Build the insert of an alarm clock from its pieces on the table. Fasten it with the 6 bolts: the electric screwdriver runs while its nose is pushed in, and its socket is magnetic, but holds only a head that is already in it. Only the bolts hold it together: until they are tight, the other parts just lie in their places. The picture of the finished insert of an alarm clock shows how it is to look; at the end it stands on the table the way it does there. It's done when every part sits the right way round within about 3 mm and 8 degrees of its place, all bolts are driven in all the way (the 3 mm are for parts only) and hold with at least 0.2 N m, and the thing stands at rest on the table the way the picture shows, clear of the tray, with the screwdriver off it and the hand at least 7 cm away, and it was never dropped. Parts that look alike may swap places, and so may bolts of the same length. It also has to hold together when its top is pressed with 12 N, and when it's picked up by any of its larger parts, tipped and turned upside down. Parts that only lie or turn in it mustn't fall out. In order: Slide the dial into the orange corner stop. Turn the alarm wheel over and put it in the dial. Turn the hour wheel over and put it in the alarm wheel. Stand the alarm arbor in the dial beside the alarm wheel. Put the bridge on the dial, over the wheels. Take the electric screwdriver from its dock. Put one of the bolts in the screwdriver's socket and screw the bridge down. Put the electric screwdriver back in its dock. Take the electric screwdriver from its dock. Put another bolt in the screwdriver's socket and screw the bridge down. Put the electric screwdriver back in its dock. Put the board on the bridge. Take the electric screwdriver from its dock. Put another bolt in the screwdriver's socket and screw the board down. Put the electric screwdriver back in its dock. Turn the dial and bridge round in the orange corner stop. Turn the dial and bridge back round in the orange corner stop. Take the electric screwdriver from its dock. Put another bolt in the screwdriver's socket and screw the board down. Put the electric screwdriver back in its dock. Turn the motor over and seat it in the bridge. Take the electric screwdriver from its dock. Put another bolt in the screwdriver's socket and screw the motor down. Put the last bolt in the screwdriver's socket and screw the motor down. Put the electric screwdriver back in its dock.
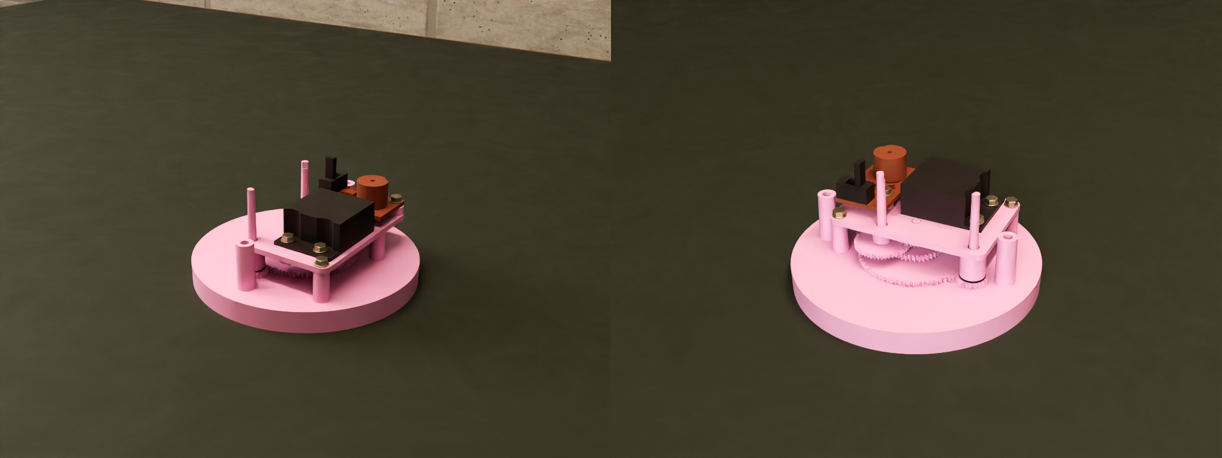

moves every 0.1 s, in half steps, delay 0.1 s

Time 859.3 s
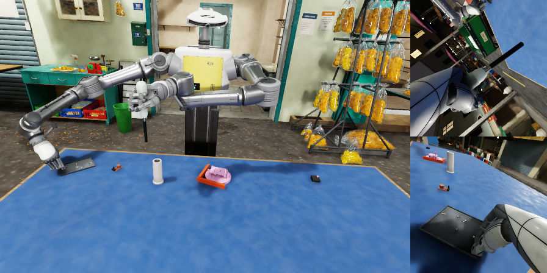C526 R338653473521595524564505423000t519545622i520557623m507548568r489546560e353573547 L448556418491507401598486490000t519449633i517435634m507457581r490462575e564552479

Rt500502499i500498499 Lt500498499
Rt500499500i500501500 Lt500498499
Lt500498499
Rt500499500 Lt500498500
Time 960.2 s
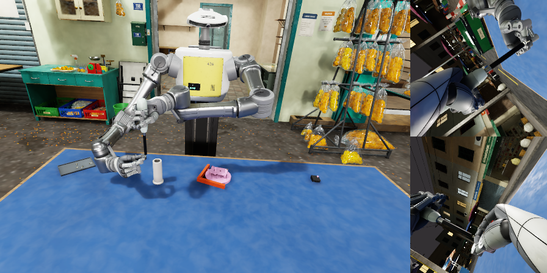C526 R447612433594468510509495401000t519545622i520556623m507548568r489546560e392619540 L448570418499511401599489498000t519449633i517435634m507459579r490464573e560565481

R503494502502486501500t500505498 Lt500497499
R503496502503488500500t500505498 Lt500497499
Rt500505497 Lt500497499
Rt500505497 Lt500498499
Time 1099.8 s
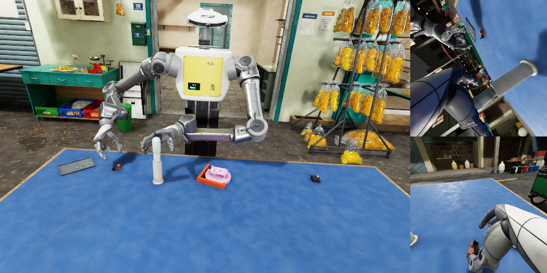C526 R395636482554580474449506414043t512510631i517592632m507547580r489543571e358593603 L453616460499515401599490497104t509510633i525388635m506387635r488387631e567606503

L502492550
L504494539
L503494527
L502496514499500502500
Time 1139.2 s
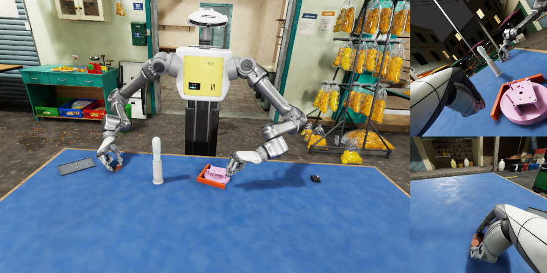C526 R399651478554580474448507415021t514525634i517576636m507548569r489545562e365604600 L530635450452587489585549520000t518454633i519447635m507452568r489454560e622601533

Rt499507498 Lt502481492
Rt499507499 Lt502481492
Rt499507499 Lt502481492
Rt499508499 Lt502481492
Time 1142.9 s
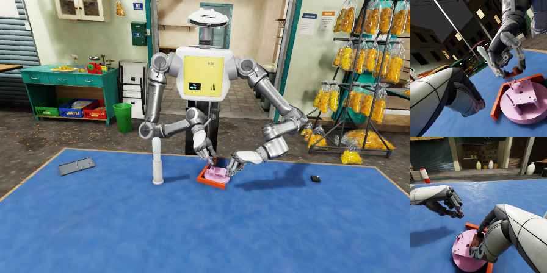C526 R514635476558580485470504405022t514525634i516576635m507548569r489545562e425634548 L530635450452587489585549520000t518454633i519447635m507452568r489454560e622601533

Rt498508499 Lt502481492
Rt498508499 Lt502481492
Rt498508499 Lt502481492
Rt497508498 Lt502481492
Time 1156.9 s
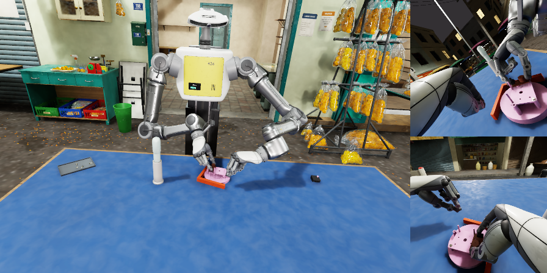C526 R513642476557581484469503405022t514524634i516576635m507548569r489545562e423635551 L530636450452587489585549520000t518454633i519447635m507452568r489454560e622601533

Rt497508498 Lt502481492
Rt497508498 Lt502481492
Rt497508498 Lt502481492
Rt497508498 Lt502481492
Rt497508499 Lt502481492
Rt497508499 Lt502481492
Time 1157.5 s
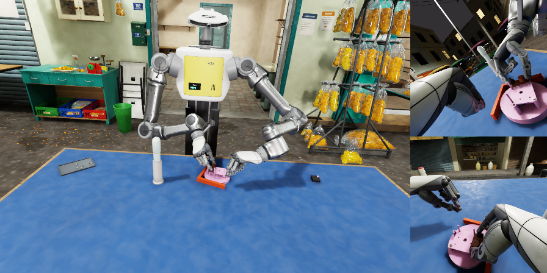C526 R513642476557581484469503405022t514524634i516576635m507548569r489545562e423635551 L530636450452587489585549520000t518454633i519447635m507452568r489454560e622601533

Rt497508499 Lt502481492
Rt497508498 Lt502481492
R499498502498498499500t497508498 Lt502481492
Rt497508498 Lt502481492
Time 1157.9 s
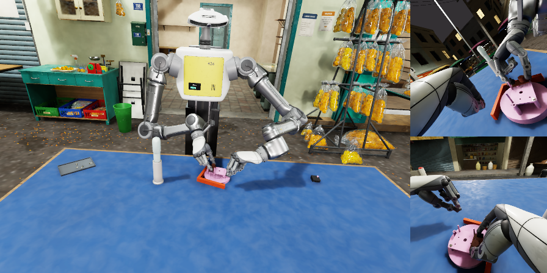C526 R513642476557580484470503405022t514524634i516576635m507548569r489545562e423635551 L530636450452587489585549520000t518454633i519447635m507452568r489454560e622601533

Rt497508498 Lt502481492
Rt497508499 Lt502481492
Rt497508499 Lt502481492
Rt497508499 Lt502481492
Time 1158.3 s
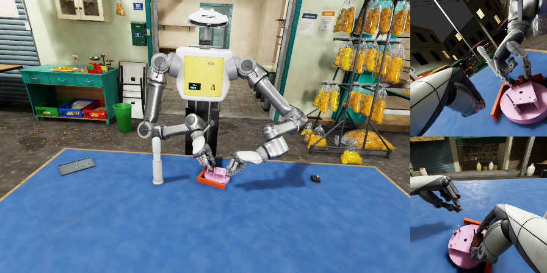C526 R513642476557580484470502405022t514524634i516576635m507548569r489545562e422635551 L530636450452587489585549520000t518454633i519447635m507452568r489454560e622601533

Rt497508498 Lt502481492
Rt497508498 Lt502481492
Rt497508498 Lt502481492
Rt497508498 Lt502481492
Rt497508498 Lt502481492
Rt497508499 Lt502481492
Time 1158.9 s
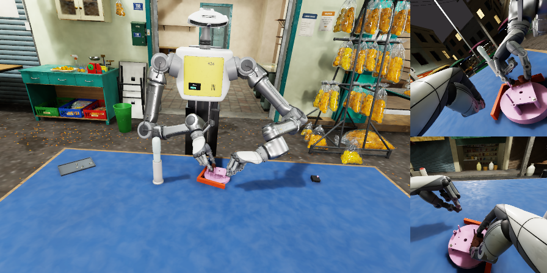C526 R513642476557580484470502405022t514524634i516576635m507548569r489545562e422635551 L530636450452587489585549520000t518454633i519447635m507452568r489454560e622601533

Rt497508499 Lt502481492
Rt497508499 Lt502481492
Rt497508498 Lt502481492
Rt497508498 Lt502481492
Rt497508498 Lt502481492
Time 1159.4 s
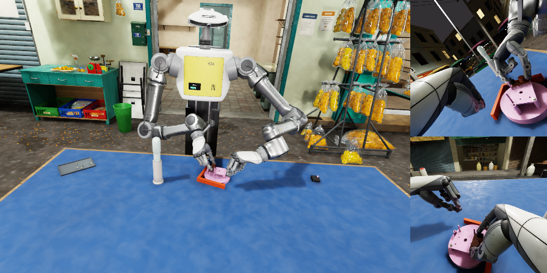C526 R513642476557580484470502405022t514524634i516576635m507548569r489545562e422635551 L530636450452587489585549520000t518454633i519447635m507452568r489454560e622601533

Rt497508498 Lt502481492
Rt497508499 Lt502481492
Rt497508499 Lt502481492
Rt497508499 Lt502481492
Rt497508498 Lt502481492
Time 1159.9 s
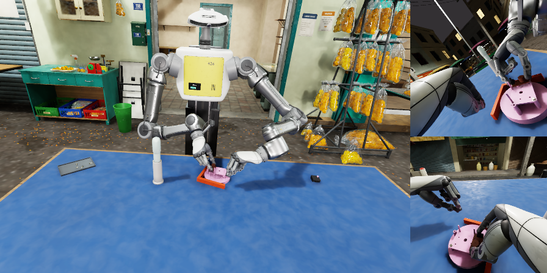C526 R513642476557580484470502405022t514524634i516576635m507548569r489545562e422635551 L530636450452587489585549520000t518454633i519447635m507452568r489454560e622601533

Rt497508498 Lt502481492
Rt497508498 Lt502481492
Rt497508498 Lt502481492
Rt497508498 Lt502481492
Rt497508499 Lt502481492
Rt497508499 Lt502481492
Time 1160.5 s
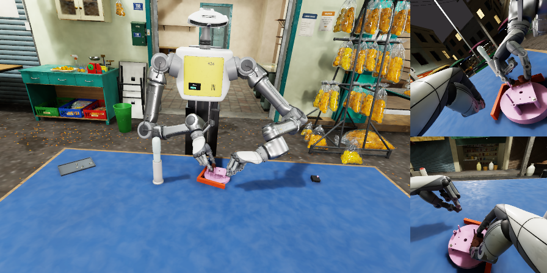C526 R513642476557580484470502405022t514524634i516576635m507548569r489545562e422635551 L530636450452587489585549520000t518454633i519447635m507452568r489454560e622601533

Rt497508499 Lt502481492
Rt497508498 Lt502481492
Rt497508498 Lt502481492
Rt497508498 Lt502481492
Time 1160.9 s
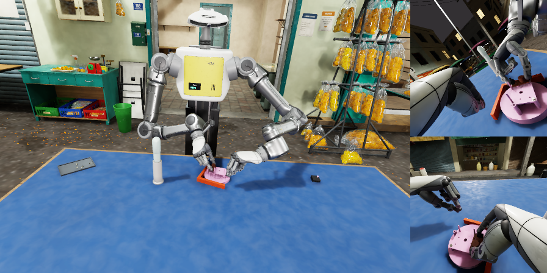C526 R513642476557580484470502405022t514524634i516576635m507548569r489545562e422635551 L530636450452587489585549520000t518454633i519447635m507452568r489454560e622601533

Rt497508498 Lt502481492
Rt497508499 Lt502481492
Rt497508499 Lt502481492
Rt497508499 Lt502481492
Rt497508498 Lt502481492
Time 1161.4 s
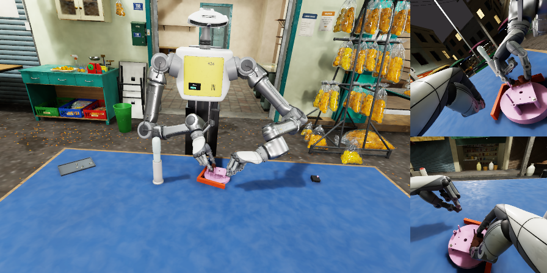C526 R513642476557580484470502405022t514524634i516576635m507548569r489545562e422635551 L530636450452587489585549520000t518454633i519447635m507452568r489454560e622601533

Rt497508498 Lt502481492
Rt497508498 Lt502481492
Rt497508498 Lt502481492
Rt497508498 Lt502481492
Rt497508499 Lt502481492
Rt497508499 Lt502481492
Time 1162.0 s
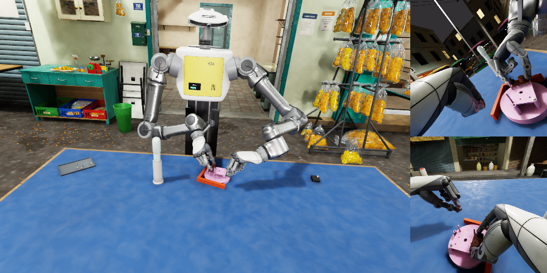C526 R513642476557580484470502405022t514524634i516576635m507548569r489545562e422635551 L530636450452587489585549520000t518454633i519447635m507452568r489454560e622601533

Rt497508499 Lt502481492
Rt497508498 Lt502481492
Rt497508498 Lt502481492
R500500500t497508498 Lt502481492
Rt497508498 Lt502481492
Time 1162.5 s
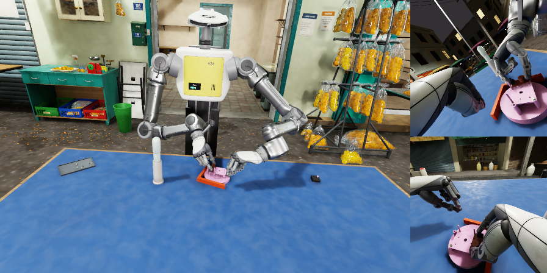C526 R513642476557580484470502405022t514524634i516576635m507548569r489545562e422635551 L530636450452587489585549520000t518454633i519447635m507452568r489454560e622601533

R499498502t497508499 Lt502481492
Rt497508499 Lt502481492
Rt497508499 Lt502481492
Rt497508498 Lt502481492
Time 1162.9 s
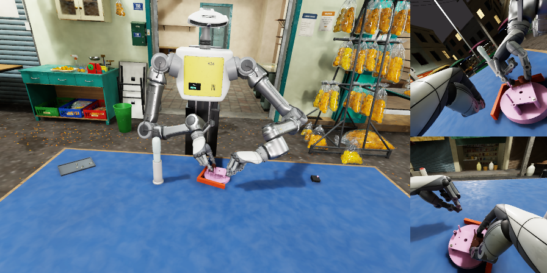C526 R513642476557580484470502405022t514524634i516576635m507548569r489545562e423635551 L530636450452587489585549520000t518454633i519447635m507452568r489454560e622601533

Rt497508498 Lt502481492
Rt497508498 Lt502481492
Rt497508498 Lt502481492
Rt497508498 Lt502481492
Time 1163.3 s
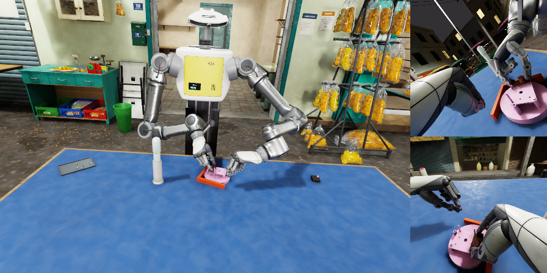C526 R513642476557580484470502405022t514524634i516576635m507548569r489545562e423635551 L530636450452587489585549520000t518454633i519447635m507452568r489454560e622601533

Rt497508499 Lt502481492
Rt497508499 Lt502481492
Rt497508499 Lt502481492
Rt497508498 Lt502481492
R499498502t497508498 Lt502481492
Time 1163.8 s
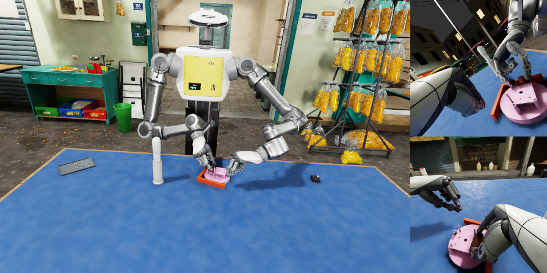C526 R513642476557580484470502405022t514524634i516576635m507548569r489545562e423635551 L530636450452587489585549520000t518454633i519447635m507452568r489454560e622601533

Rt497508498 Lt502481492
Rt497508498 Lt502481492
Rt497508499 Lt502481492
Rt497508499 Lt502481492
Rt497508499 Lt502481492
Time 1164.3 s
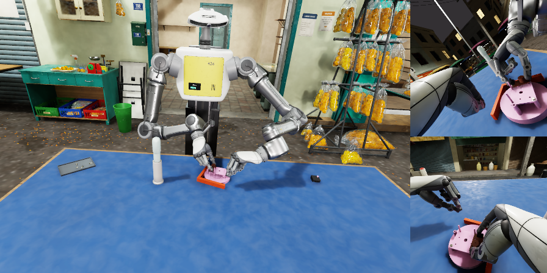C526 R513642476557580484470502405022t514524634i516576635m507548569r489545562e423635551 L530636450452587489585549520000t518454633i519447635m507452568r489454560e622601533

Rt497508498 Lt502481492
Rt497508498 Lt502481492
Rt497508498 Lt502481492
Rt497508498 Lt502481492
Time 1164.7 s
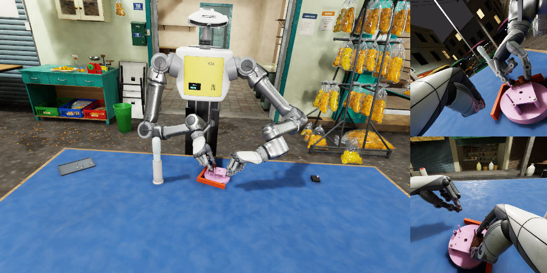C526 R513642476557580484470502405022t514524634i516576635m507548569r489545562e423635551 L530636450452587489585549520000t518454633i519447635m507452568r489454560e622601533

Rt497508499 Lt502481492
Rt497508499 Lt502481492
Rt497508499 Lt502481492
Rt497508498 Lt502481492
Rt497508498 Lt502481492
Rt497508498 Lt502481492
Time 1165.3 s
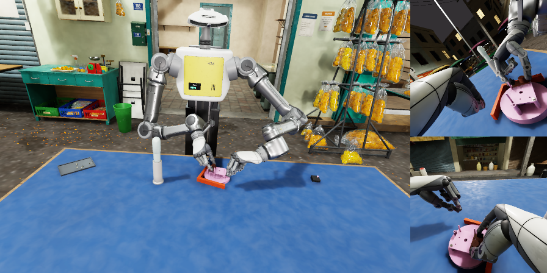C526 R513642476557580484470502405022t514524634i516576635m507548569r489545562e423635551 L530636450452587489585549520000t518454633i519447635m507452568r489454560e622601533

Rt497508498 Lt502481492
Rt497508498 Lt502481492
Rt497508499 Lt502481492
Rt497508499 Lt502481492
Rt497508499 Lt502481492
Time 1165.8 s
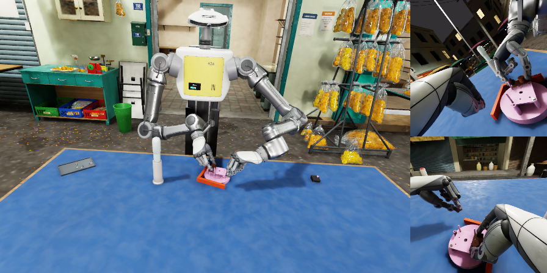C526 R513642476557580484470502405022t514524634i516576635m507548569r489545562e423635551 L530636450452587489585549520000t518454633i519447635m507452568r489454560e622601533

Rt497508498 Lt502481492
Rt497508498 Lt502481492
Rt497508498 Lt502481492
Rt497508498 Lt502481492
Rt497508499 Lt502481492
Rt497508499 Lt502481492
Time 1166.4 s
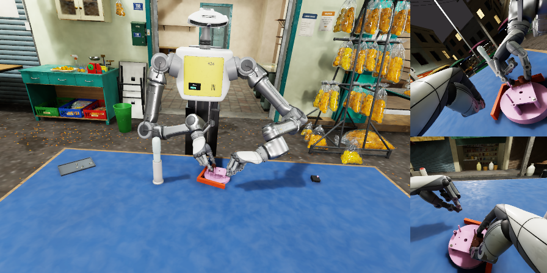C526 R513642476557580484470502405022t514524634i516576635m507548569r489545562e423635551 L530636450452587489585549520000t518454633i519447635m507452568r489454560e622601533

Rt497508499 Lt502481492
Rt497508498 Lt502481492
R499498502502500501500t497508498 Lt502481492
Rt497508498 Lt502481492
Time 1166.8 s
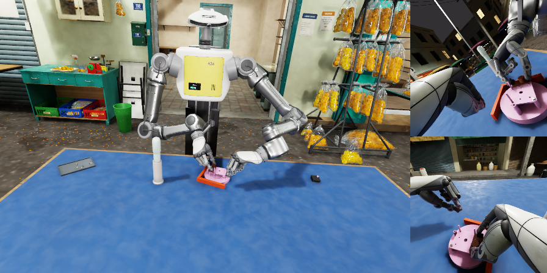C526 R513642476557580484470502405022t514524634i516576635m507548569r489545562e423635551 L530636450452587489585549520000t518454633i519447635m507452568r489454560e622601533

Rt497508498 Lt502481492
Rt497508498 Lt502481492
Rt497508499 Lt502481492
Rt497508499 Lt502481492
Rt497508499 Lt502481492
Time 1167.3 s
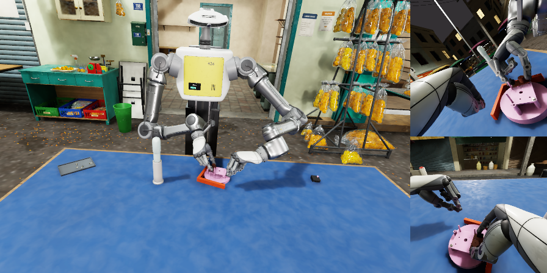C526 R513642476557581485470503405022t514524634i516576635m507548569r489545562e423635551 L530636450452587489585549520000t518454633i519447635m507452568r489454560e622601533

Rt497508498 Lt502481492
Rt497508498 Lt502481492
Rt497508498 Lt502481492
Rt497508498 Lt502481492
Rt497508499 Lt502481492
Rt497508499 Lt502481492
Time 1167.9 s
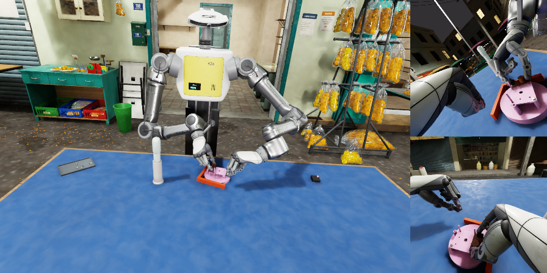C526 R513642476557581485470503405022t514524634i516576635m507548569r489545562e423635551 L530636450452587489585549520000t518454633i519447635m507452568r489454560e622601533

Rt497508499 Lt502481492
Rt497508498 Lt502481492
Rt497508498 Lt502481492
Rt497508498 Lt502481492
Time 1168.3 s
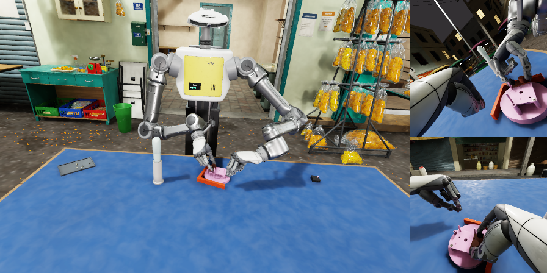C526 R513642476557581485470503405022t514524634i516576635m507548569r489545562e423635551 L530636450452587489585549520000t518454633i519447635m507452568r489454560e622601533

Rt497508498 Lt502481492
Rt497508499 Lt502481492
Rt497508499 Lt502481492
Rt497508499 Lt502481492
Rt497508498 Lt502481492
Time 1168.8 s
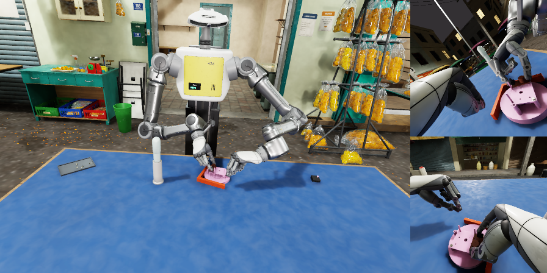C526 R513642476557581485470503405022t514524634i516576635m507548569r489545562e423635551 L530636450452587489585549520000t518454633i519447635m507452568r489454560e622601533

Rt497508498 Lt502481492
Rt497508498 Lt502481492
Rt497508498 Lt502481492
Rt497508498 Lt502481492
Rt497508499 Lt502481492
Rt497508499 Lt502481492
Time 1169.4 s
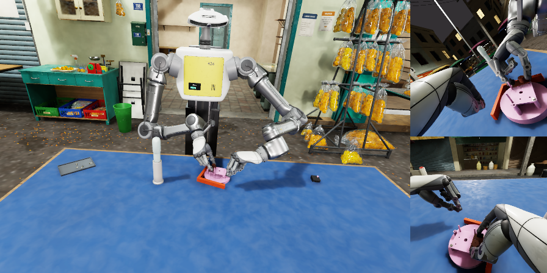C526 R513642476557581485470503405022t514524634i516576635m507548569r489545562e423635551 L530636450452587489585549520000t518454633i519447635m507452568r489454560e622601533

Rt497508499 Lt502481492
Rt497508498 Lt502481492
Rt497508498 Lt502481492
Rt497508498 Lt502481492
Rt497508498 Lt502481492
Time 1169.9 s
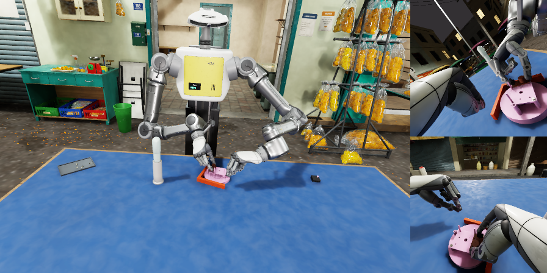C526 R513642476557581485470503405022t514524634i516576635m507548569r489545562e423635551 L530636450452587489585549520000t518454633i519447635m507452568r489454560e622601533

Rt497508499 Lt502481492
Rt497508499 Lt502481492
Rt497508499 Lt502481492
Rt497508498 Lt502481492
Rt497508498 Lt502481492
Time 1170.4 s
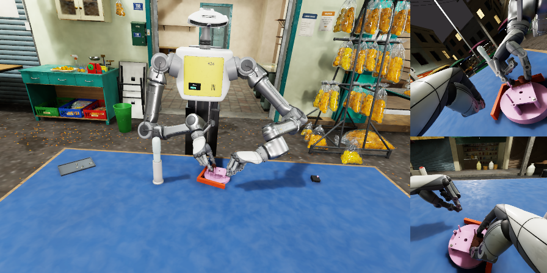C526 R513642476557581485470503405022t514524634i516576635m507548569r489545562e423635551 L530636450452587489585549520000t518454633i519447635m507452568r489454560e622601533

Rt497508498 Lt502481492
Rt497508498 Lt502481492
Rt497508498 Lt502481492
Rt497508499 Lt502481492
Rt497508499 Lt502481492
Rt497508499 Lt502481492
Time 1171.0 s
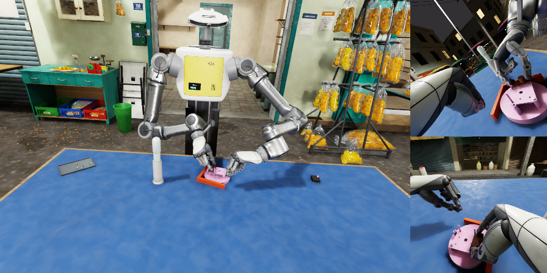C526 R513642476557581485470503405022t514524634i516576635m507548569r489545562e423635551 L530636450452587489585549520000t518454633i519447635m507452568r489454560e622601533

R499498502497500500500t497508498 Lt502481492
Rt497508498 Lt502481492
Rt497508498 Lt502481492
Rt497508498 Lt502481492
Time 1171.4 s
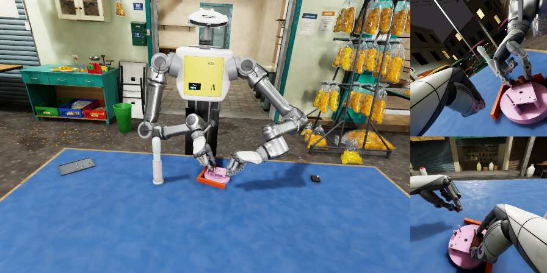C526 R514642476557581484470502405022t514524634i516576635m507548569r489545562e423635551 L530636450452587489585549520000t518454633i519447635m507452568r489454560e622601533

Rt497508499 Lt502481492
Rt497508499 Lt502481492
Rt497508499 Lt502481492
Rt497508498 Lt502481492
Rt497508498 Lt502481492
Rt497508498 Lt502481492
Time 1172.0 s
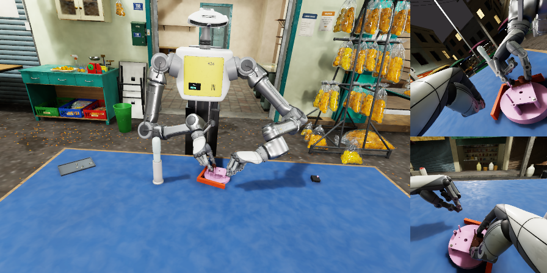C526 R513642476557581484470502405022t514524634i516576635m507548569r489545562e423635551 L530636450452587489585549520000t518454633i519447635m507452568r489454560e622601533

Rt497508498 Lt502481492
Rt497508499 Lt502481492
Rt497508499 Lt502481492
Rt497508499 Lt502481492
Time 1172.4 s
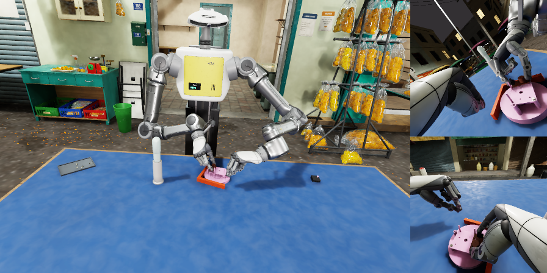C526 R513642476557581484470502405022t514524634i516576635m507548569r489545562e423635551 L530636450452587489585549520000t518454633i519447635m507452568r489454560e622601533

Rt497508498 Lt502481492
Rt497508498 Lt502481492
Rt497508498 Lt502481492
Rt497508498 Lt502481492
Rt497508498 Lt502481492
Rt497508499 Lt502481492
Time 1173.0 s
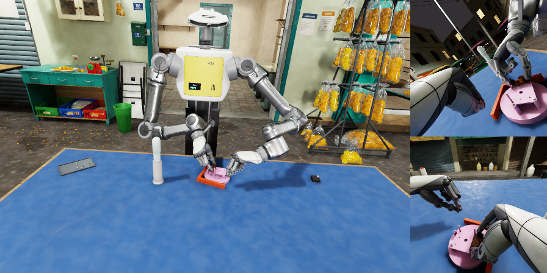C526 R513642476557581484470502405022t514524634i516576635m507548569r489545562e423635551 L530636450452587489585549520000t518454633i519447635m507452568r489454560e622601533

Rt497508499 Lt502481492
Rt497508499 Lt502481492
Rt497508498 Lt502481492
Rt497508498 Lt502481492
Rt497508498 Lt502481492
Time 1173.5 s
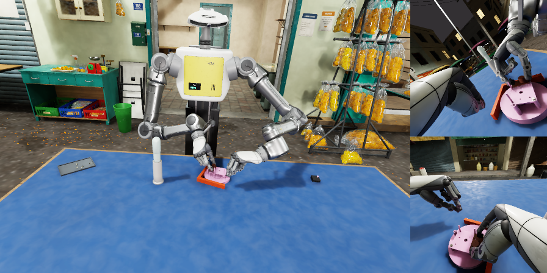C526 R513642476557581484470502405022t514524634i516576635m507548569r489545562e423635551 L530636450452587489585549520000t518454633i519447635m507452568r489454560e622601533

Rt497508498 Lt502481492
Rt497508499 Lt502481492
Rt497508499 Lt502481492
Rt497508499 Lt502481492
Rt497508498 Lt502481492
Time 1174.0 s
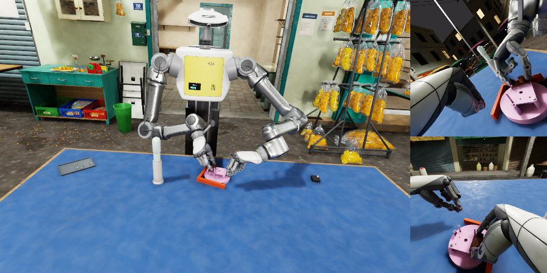C526 R513642476557581484470502405022t514524634i516576635m507548569r489545562e423635551 L530636450452587489585549520000t518454633i519447635m507452568r489454560e622601533

Rt497508498 Lt502481492
Rt497508498 Lt502481492
Rt497508498 Lt502481492
Rt497508499 Lt502481492
Rt497508499 Lt502481492
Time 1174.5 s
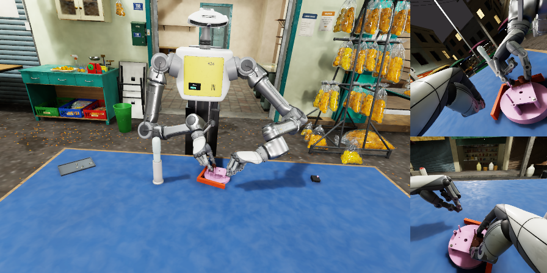C526 R513642476557581484470502405022t514524634i516576635m507548569r489545562e423635551 L530636450452587489585549520000t518454633i519447635m507452568r489454560e622601533

Rt497508499 Lt502481492
Rt497508498 Lt502481492
Rt497508498 Lt502481492
Rt497508498 Lt502481492
Rt497508498 Lt502481492
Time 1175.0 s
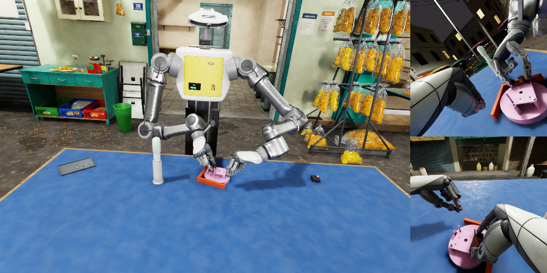C526 R513642476557581484470502405022t514524634i516576635m507548569r489545562e423635551 L530636450452587489585549520000t518454633i519447635m507452568r489454560e622601533

Rt497508499 Lt502481492
Rt497508499 Lt502481492
Rt497508499 Lt502481492
R496498502501502498500t497509498 Lt502481492
Rt497508498 Lt502481492
